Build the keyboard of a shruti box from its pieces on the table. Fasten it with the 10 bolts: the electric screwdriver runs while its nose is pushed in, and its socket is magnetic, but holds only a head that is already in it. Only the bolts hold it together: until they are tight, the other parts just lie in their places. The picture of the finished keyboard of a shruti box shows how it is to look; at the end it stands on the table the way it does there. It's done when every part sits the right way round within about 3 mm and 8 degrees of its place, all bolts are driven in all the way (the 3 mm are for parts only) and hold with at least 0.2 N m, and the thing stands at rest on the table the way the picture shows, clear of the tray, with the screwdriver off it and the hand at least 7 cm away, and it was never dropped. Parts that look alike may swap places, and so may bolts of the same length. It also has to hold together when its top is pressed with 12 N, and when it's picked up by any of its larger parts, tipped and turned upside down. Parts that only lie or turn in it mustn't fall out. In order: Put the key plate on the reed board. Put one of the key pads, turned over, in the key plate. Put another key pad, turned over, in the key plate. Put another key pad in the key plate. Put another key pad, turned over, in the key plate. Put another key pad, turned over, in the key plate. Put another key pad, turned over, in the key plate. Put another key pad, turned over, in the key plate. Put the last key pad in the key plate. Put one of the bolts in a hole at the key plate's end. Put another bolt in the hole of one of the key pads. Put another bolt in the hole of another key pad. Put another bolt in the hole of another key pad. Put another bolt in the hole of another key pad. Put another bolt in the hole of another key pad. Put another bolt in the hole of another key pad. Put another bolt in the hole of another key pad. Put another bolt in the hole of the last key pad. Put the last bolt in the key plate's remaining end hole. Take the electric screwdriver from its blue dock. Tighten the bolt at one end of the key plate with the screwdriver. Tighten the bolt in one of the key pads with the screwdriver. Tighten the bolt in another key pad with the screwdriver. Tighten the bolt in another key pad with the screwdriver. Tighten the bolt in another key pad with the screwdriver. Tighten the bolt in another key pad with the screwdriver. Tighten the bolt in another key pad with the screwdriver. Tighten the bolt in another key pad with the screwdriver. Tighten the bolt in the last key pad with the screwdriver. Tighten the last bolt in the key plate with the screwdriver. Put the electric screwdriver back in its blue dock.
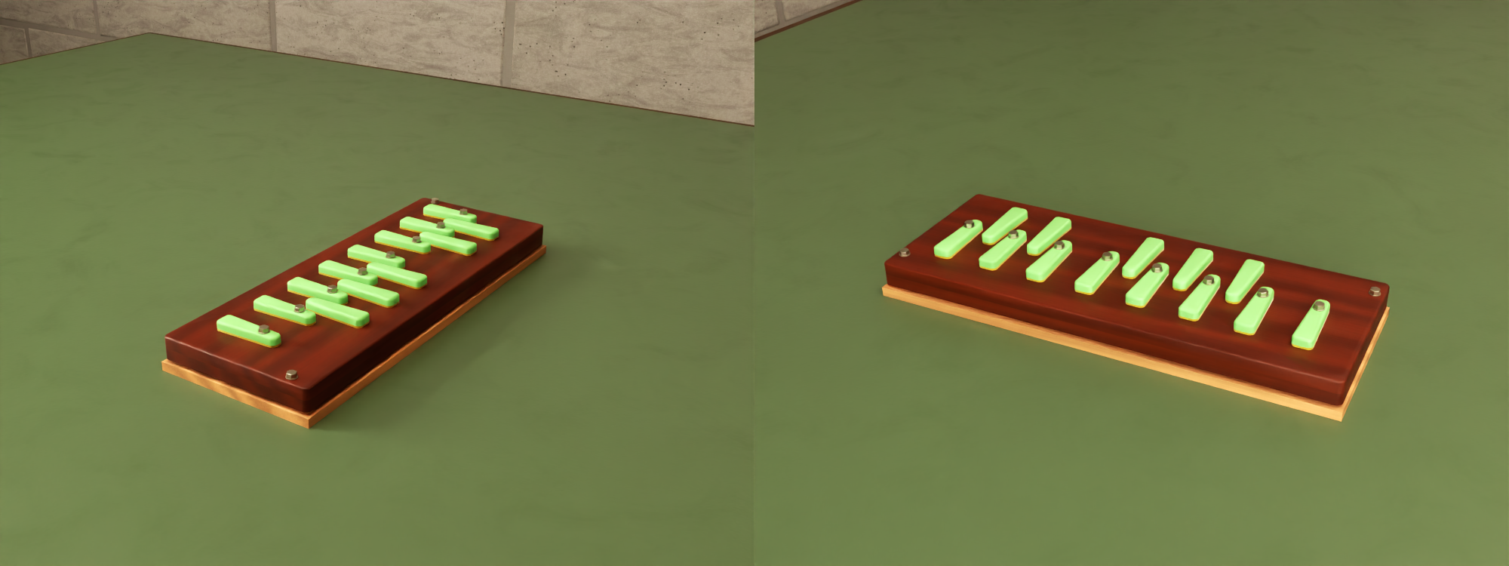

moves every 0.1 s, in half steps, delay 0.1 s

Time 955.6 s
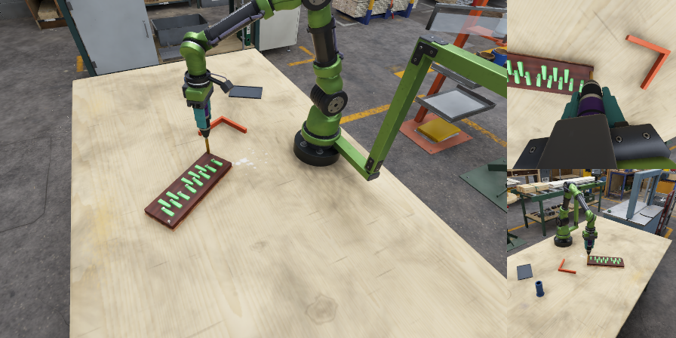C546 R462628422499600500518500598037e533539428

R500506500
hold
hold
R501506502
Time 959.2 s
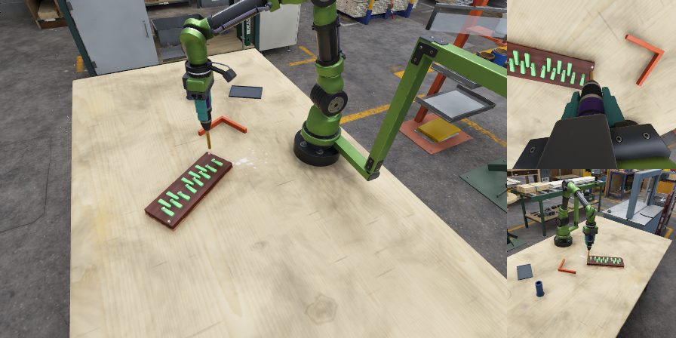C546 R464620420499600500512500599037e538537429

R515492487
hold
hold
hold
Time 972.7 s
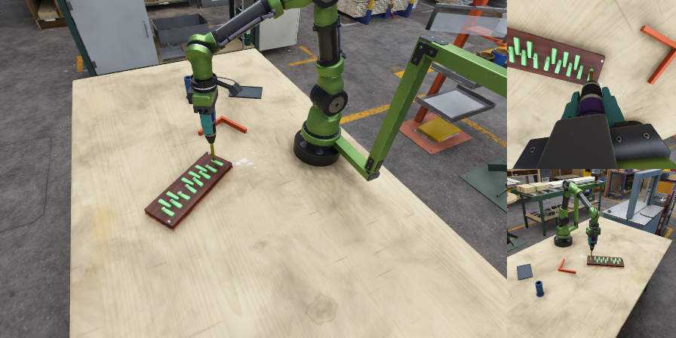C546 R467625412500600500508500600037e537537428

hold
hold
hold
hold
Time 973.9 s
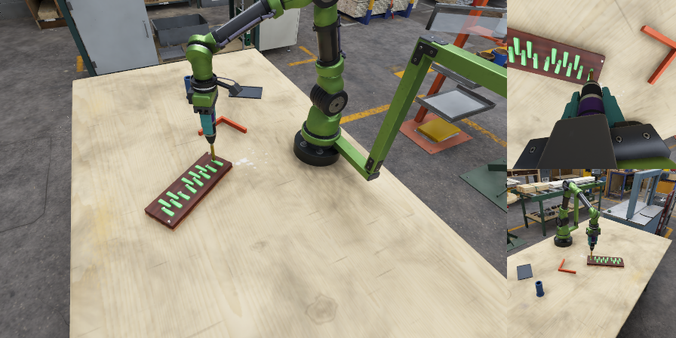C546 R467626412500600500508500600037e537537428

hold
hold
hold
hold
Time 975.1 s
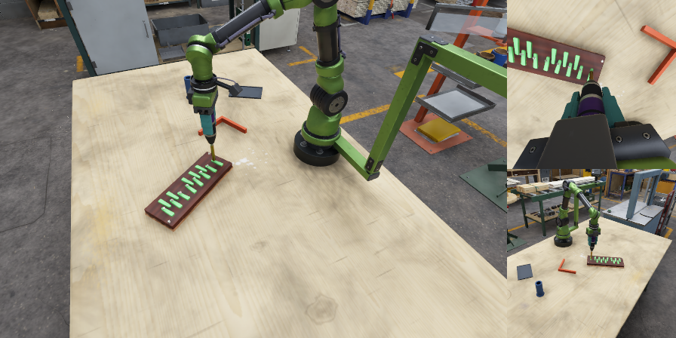C546 R467626412500600500508500600037e537537428

hold
hold
hold
hold
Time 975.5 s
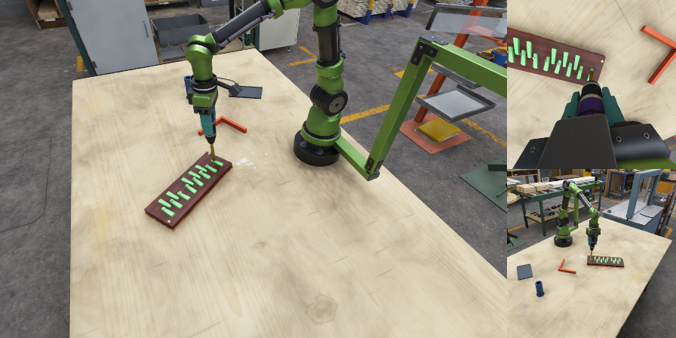C546 R467626412500600500508500600037e537538428

hold
hold
hold
hold
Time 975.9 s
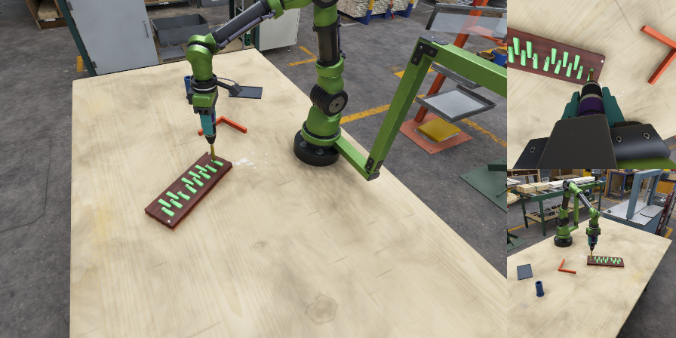C546 R467626412500600500508500600037e537538428

hold
hold
hold
hold
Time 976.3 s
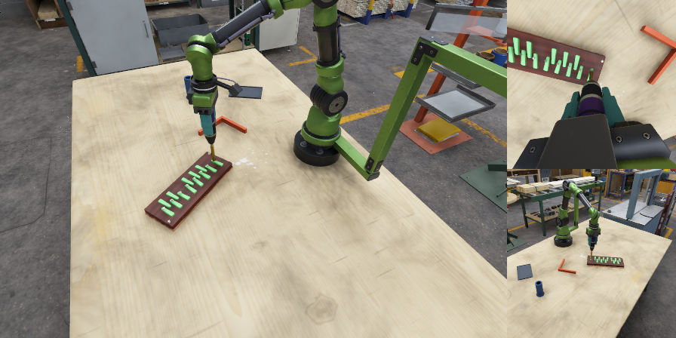C546 R467626412500600500508500600037e537538428

hold
hold
hold
hold
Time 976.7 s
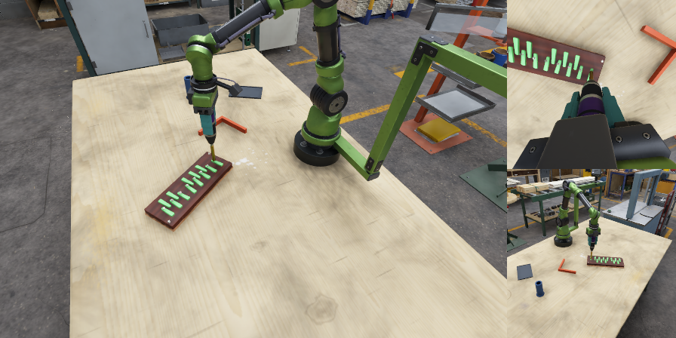C546 R467626412500600500508500600037e537538428

hold
hold
hold
hold
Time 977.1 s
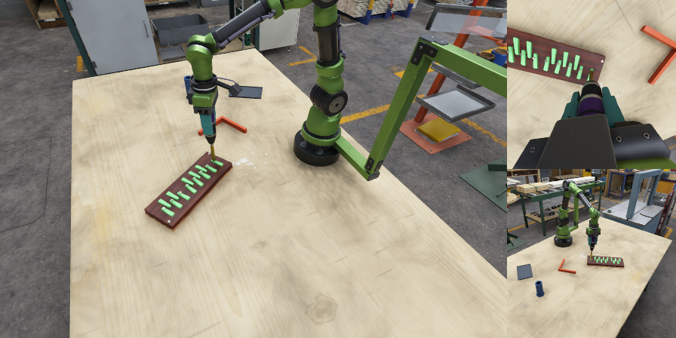C546 R467626412500600500508500600037e537538428

hold
hold
hold
hold
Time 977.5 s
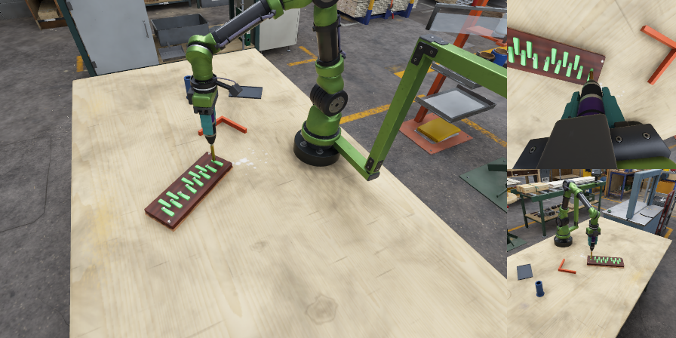C546 R467626412500600500508500600037e537538428

hold
hold
hold
hold
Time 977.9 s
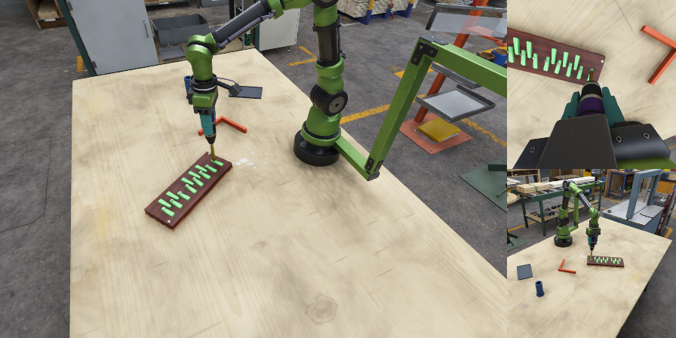C546 R467626412500600500508500600037e537538428

hold
hold
hold
hold
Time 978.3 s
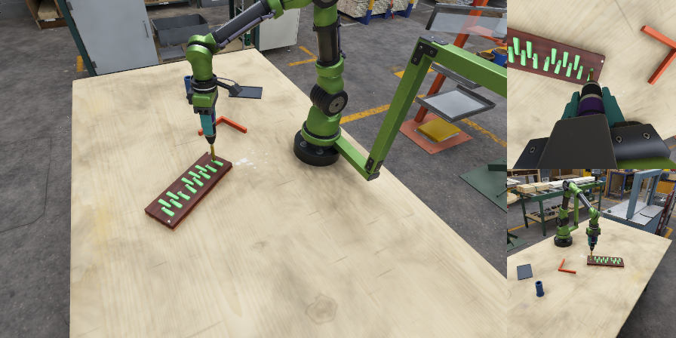C546 R467626412500600500508500600037e537538428

hold
hold
hold
hold
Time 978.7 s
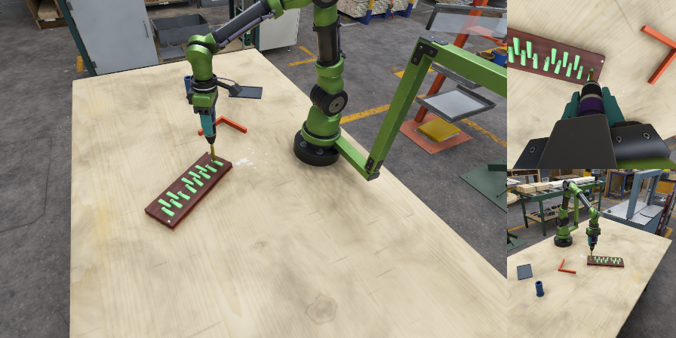C546 R467626412500600500508500600037e537538428

hold
hold
hold
hold
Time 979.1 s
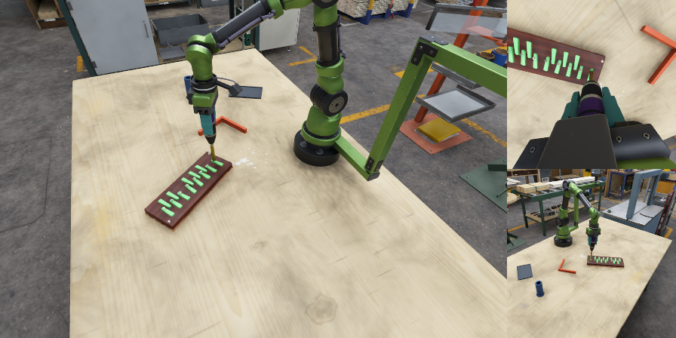C546 R467626412500600500508500600037e537538428

hold
hold
R501502502
hold
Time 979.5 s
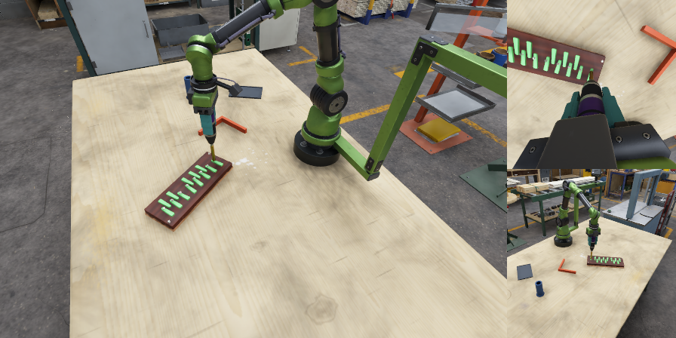C546 R467626412500600500508500600037e537538428

hold
hold
hold
hold
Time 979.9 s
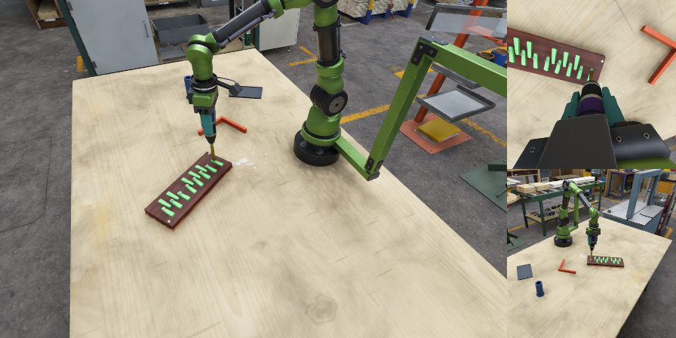C546 R467626412499600500508500600037e537537428

hold
R500502500
R500500500
R500496500
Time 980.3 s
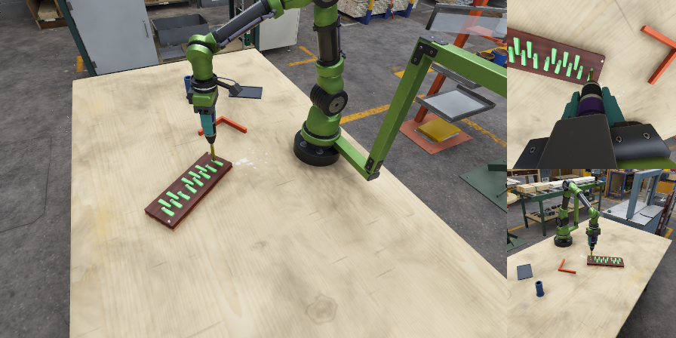C546 R467626412499600500508500600037e537537428

R500494500
R500492500
R500488500
R500488500
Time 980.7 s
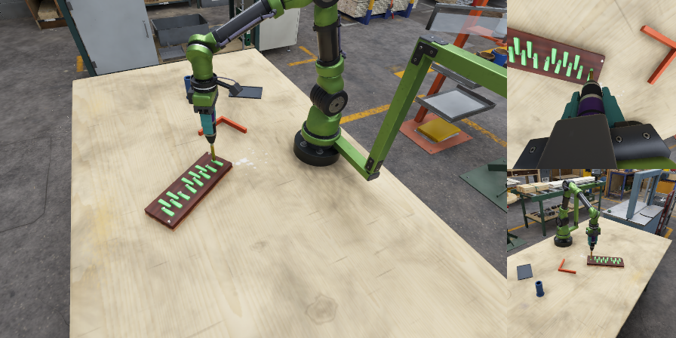C546 R467625412499600500508500600037e538537428

R500492500
hold
R500496500
hold
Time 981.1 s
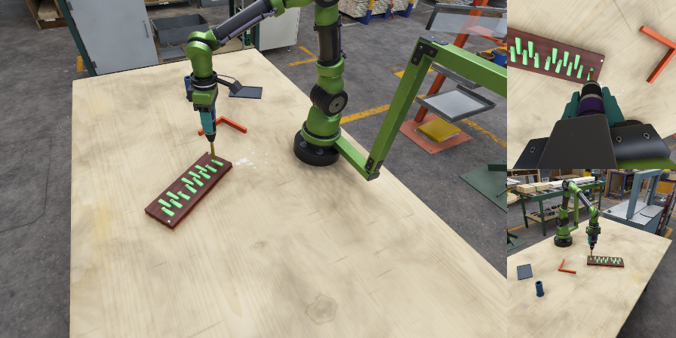C546 R467624412499600500508500600037e538537428

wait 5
R500500500
hold
R500502500
R500502500
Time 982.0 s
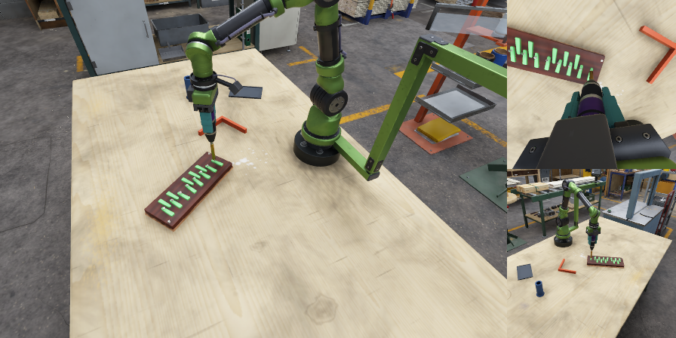C546 R467624412499600500508500600037e538537428

R500502500
hold
hold
R500498500
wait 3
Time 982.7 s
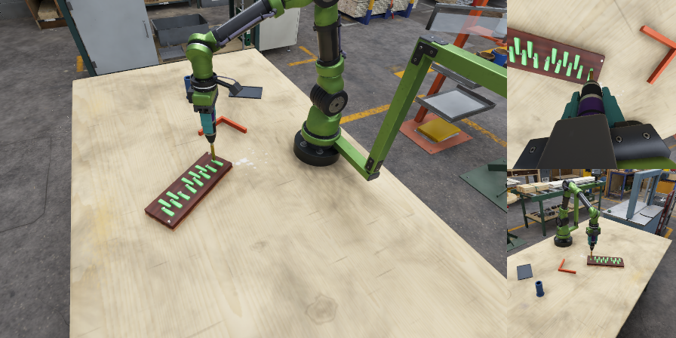C546 R467625412499600500508500600037e538537428

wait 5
R500502500
R500506500
R500508500
R500508500
R500510500
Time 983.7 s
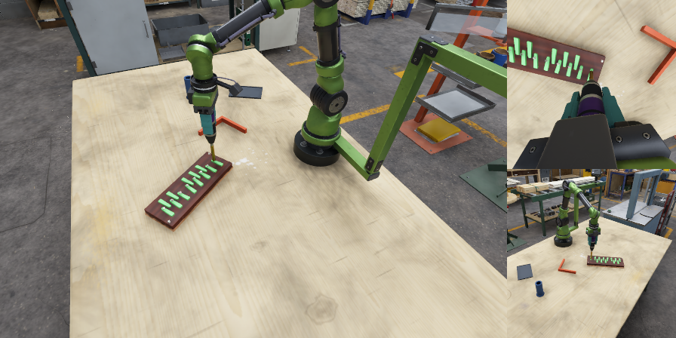C546 R467626412500600500508500600037e537537428

hold
hold
hold
hold
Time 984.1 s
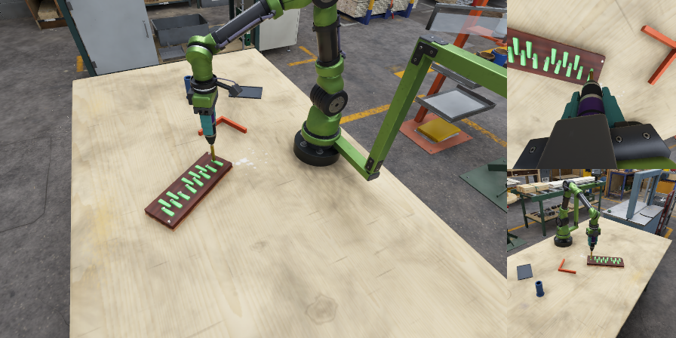C546 R467626412500600500508500600037e537538428

hold
hold
R500508500
hold
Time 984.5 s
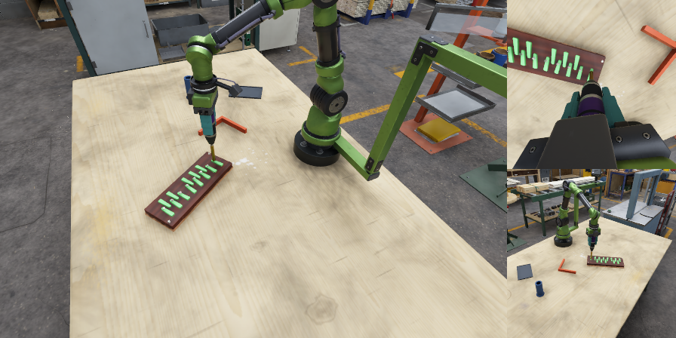C546 R467626412500600500508500600037e537538428

R501506502
hold
hold
R500506500
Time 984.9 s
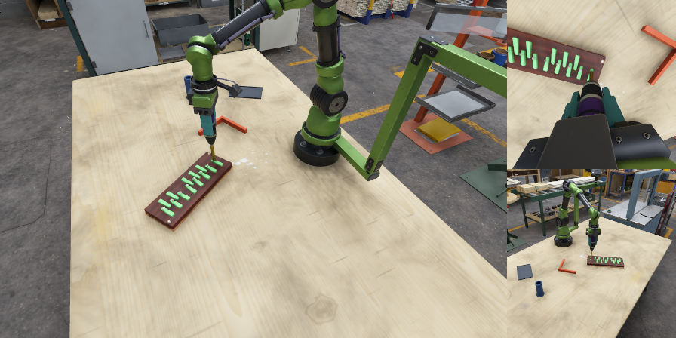C546 R467626412500600500508500600037e537538428

hold
R500508500
hold
hold
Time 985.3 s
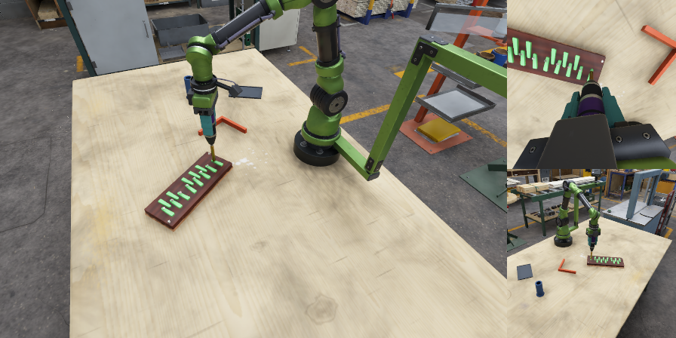C546 R467627412500600500508500600037e537538428

hold
hold
hold
hold
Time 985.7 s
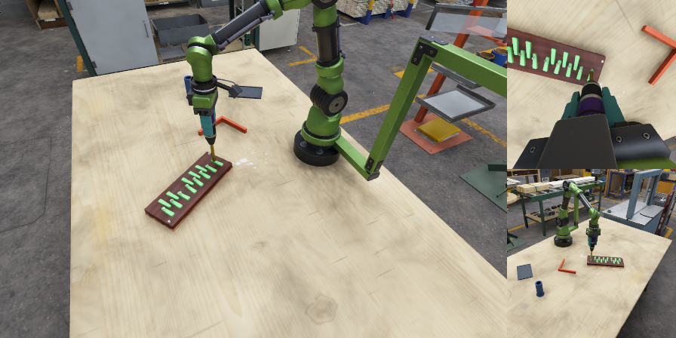C546 R467627412500600500508500600037e537538428

hold
R501508502
hold
hold
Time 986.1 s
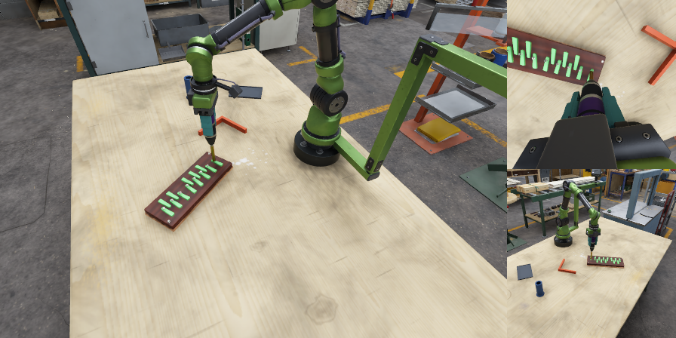C546 R467627412500600500508500600037e537538428

hold
hold
hold
hold
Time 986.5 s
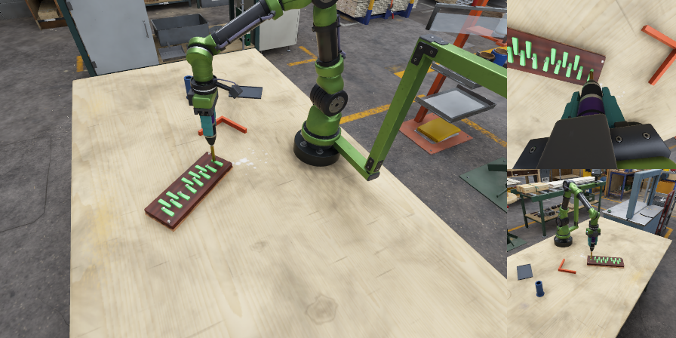C546 R467627412500600500508500600037e537538428

R500508500
hold
hold
hold
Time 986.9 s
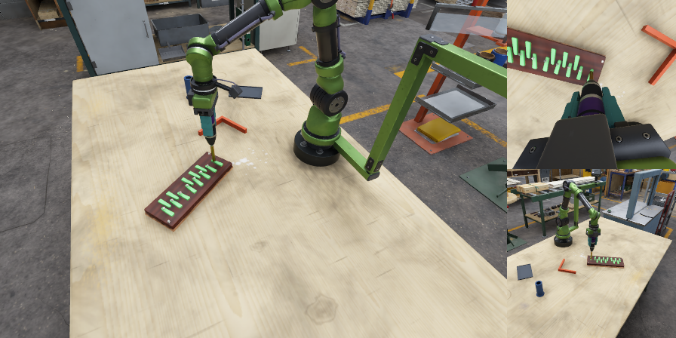C546 R467627412500600500508500600037e537538427

hold
hold
hold
hold
R501508502
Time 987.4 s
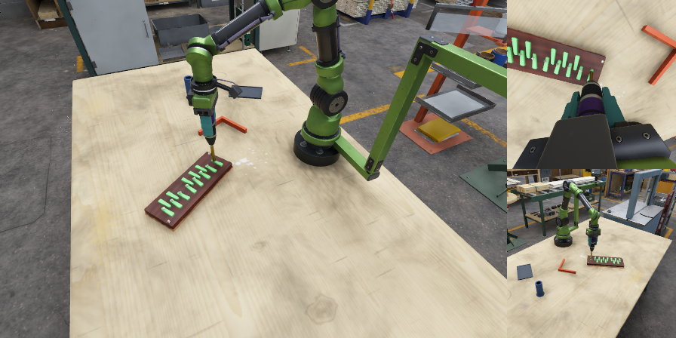C546 R467627412500600500508500600037e537538427

hold
hold
R500508500
hold
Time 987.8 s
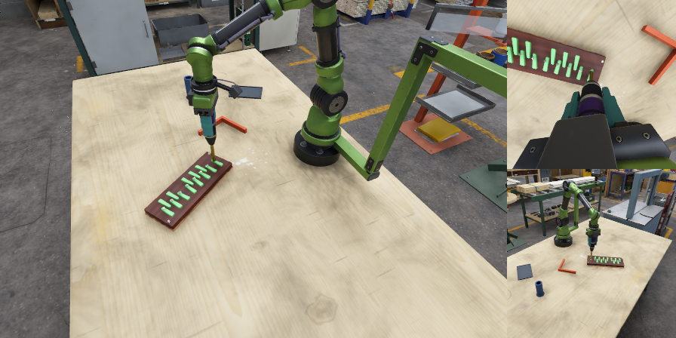C546 R467627412500600500508500600037e537538428

hold
hold
R501510502
hold
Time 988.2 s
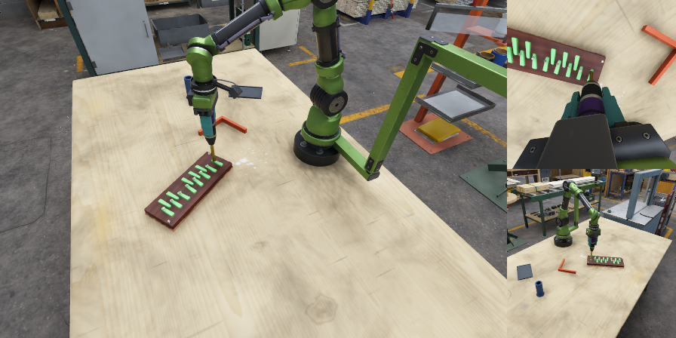C546 R467627412500600500508500600037e537538427

hold
hold
hold
hold
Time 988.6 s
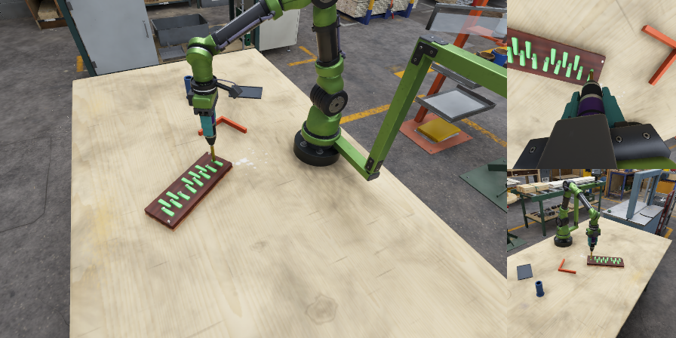C546 R467627412500600500508500600037e537538428

hold
R500506500
R500500500500494500500
R500488500500492500500
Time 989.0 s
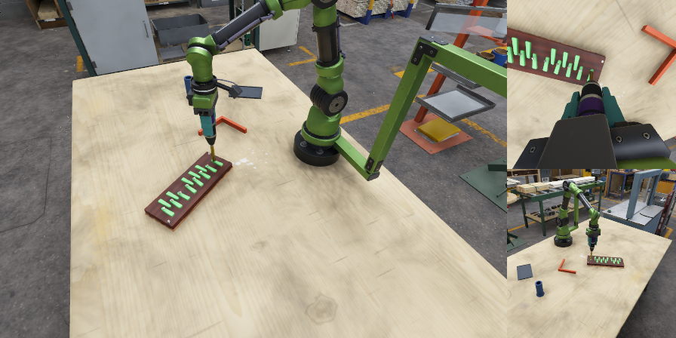C546 R467627412500600500508500600037e537538427

R501466502501494502500
R500450500
R493460493500506500500
R487484489499514498500
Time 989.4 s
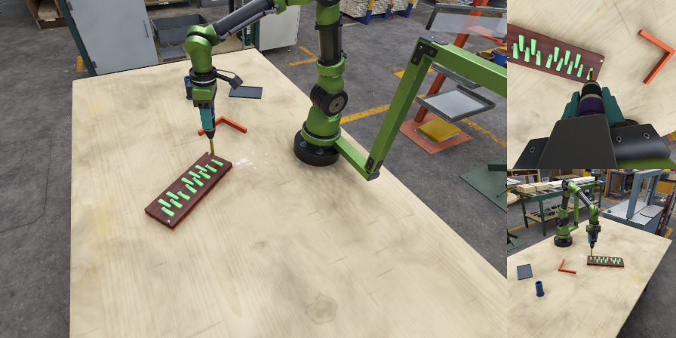C546 R467620412499600501505500600037e539537429

R485496489500516500500
R485498489498514501500
R490498493
hold
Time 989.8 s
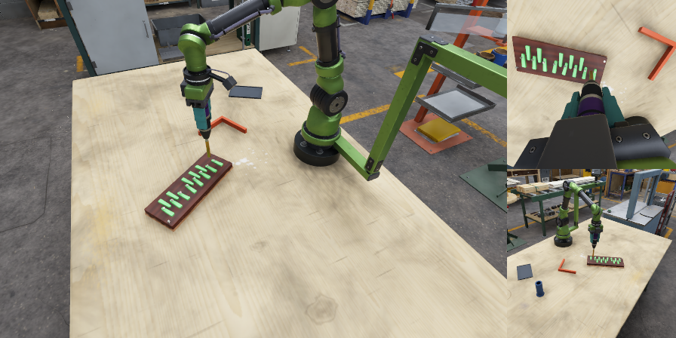C546 R464619410499600500515500599037e537538427

hold
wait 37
R500502493501494502500
R498506487501486502500
R498510480502480499500
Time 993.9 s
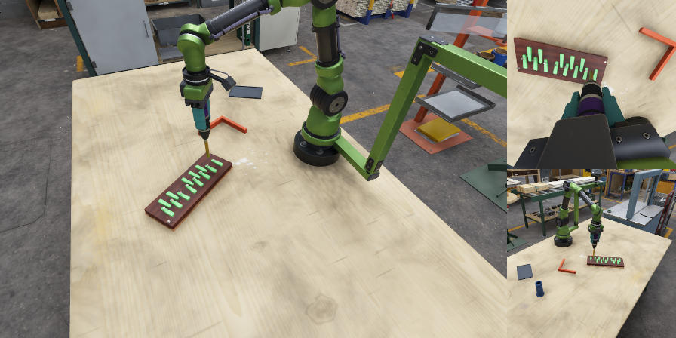C546 R464620409499600500512500599037e536538427

R496512481500478500500
R498512484500482500500
R499510491500490500500
R498504494500496500500
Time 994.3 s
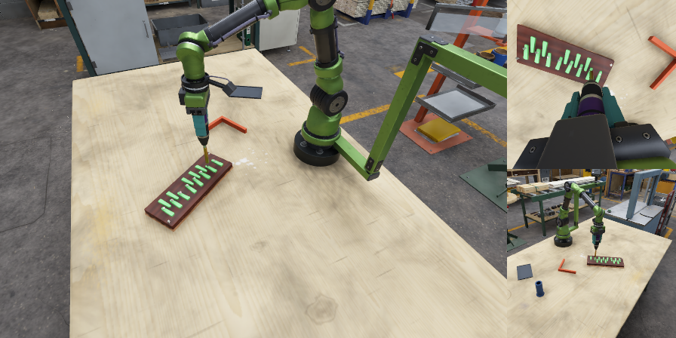C546 R463622406499600500499500600037e534539426

hold
hold
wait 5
R503500500
R502502499
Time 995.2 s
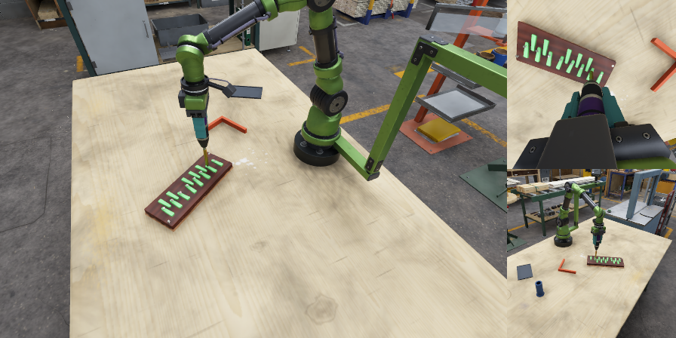C546 R463623405499600500498500600037e534539425

R500504500
R500504500
hold
hold
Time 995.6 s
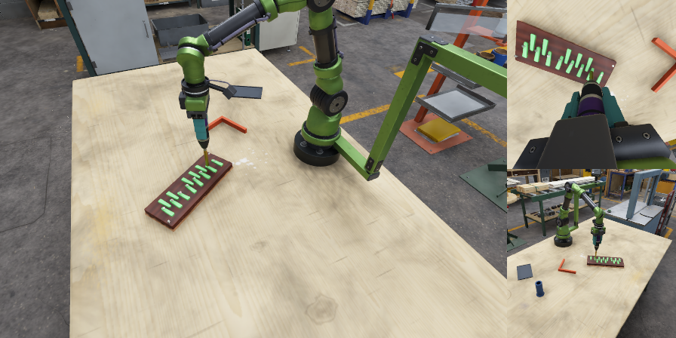C546 R463624405499600500498500600037e534539425

hold
hold
hold
hold
